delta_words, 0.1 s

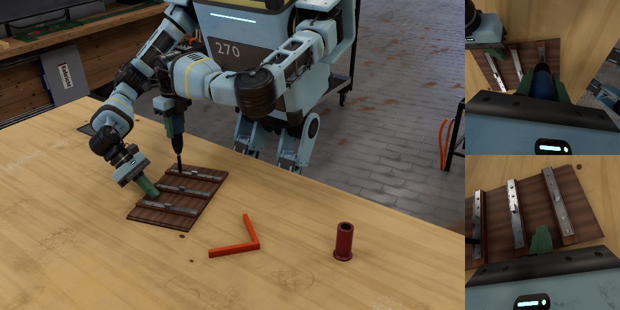R -255 811 1200, 65 70 -30, -41 -1 -91, 0. L -192 674 1326, 0 100 0, 64 0 77, 35. Base. Camera 836, -2 50 87, 100 3 0

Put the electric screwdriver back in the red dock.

R left 1 down 6 away 2 tipaway 0 L near 1 tipaway 0 close 35
